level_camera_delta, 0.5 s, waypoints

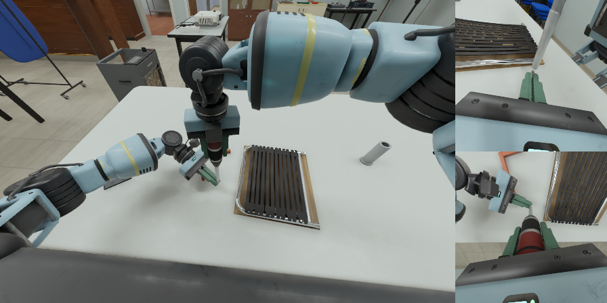R -32 304 256, 0 100 -4, 99 0 14, 37. L -42 477 266, 76 40 -51, -56 -1 -83, 2. Base. Head 5 50. Camera 524, 0 76 65, 100 0 0

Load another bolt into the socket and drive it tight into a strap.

R501512500500501500488 L500500500500500500498 B500500500
